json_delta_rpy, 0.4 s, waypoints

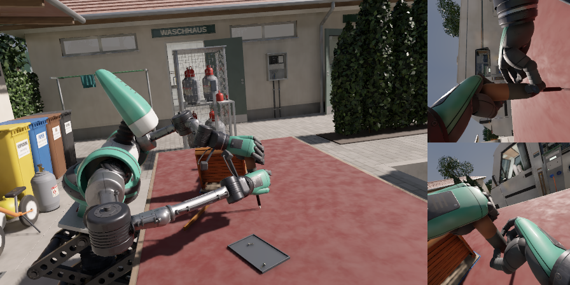R 597 -200 115, 5 91 -40, 99 2 15, 17, tips 17 26 106, 17 70 108, 6 45 62, -10 42 56, -22 42 51. L 630 -180 169, 68 40 -62, -62 77 -19, 0, tips 18 -48 120, 21 -56 124, 6 -44 124, -11 -45 120, -27 -48 109. Base. Camera 359 -1144 481, 12 97 -22, 99 -14 -9

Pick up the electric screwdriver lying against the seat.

{"right": {"position": {"x": 0.0, "y": -0.2, "z": -0.1}, "rotation": {"roll": 0.0, "pitch": 0.1, "yaw": 0.0}, "grip": 0.01, "thumb": {"thumb_x": 0.9, "thumb_y": 6.3, "thumb_z": -2.4}, "index": {"index_x": 1.1, "index_y": -7.8, "index_z": -2.5}, "middle": {"middle_x": 0.0, "middle_y": -0.1, "middle_z": 0.3}, "ring": {"ring_x": 0.2, "ring_y": 0.0, "ring_z": 0.0}, "little": {"little_x": 0.4, "little_y": 0.0, "little_z": -0.2}}, "left": {"position": {"x": 0.5, "y": 0.1, "z": -0.4}, "rotation": {"roll": 0.1, "pitch": 0.0, "yaw": 0.1}, "grip": 0.19, "thumb": {"thumb_x": -2.1, "thumb_y": 24.5, "thumb_z": 3.5}, "index": {"index_x": 0.0, "index_y": -16.6, "index_z": 1.0}, "middle": {"middle_x": -1.2, "middle_y": -25.7, "middle_z": 2.5}, "ring": {"ring_x": -1.7, "ring_y": -27.2, "ring_z": 3.2}, "little": {"little_x": -3.1, "little_y": -24.5, "little_z": 2.2}}, "base": {"forward": 0.0, "left": 0.1, "turn_left": 0.0}}
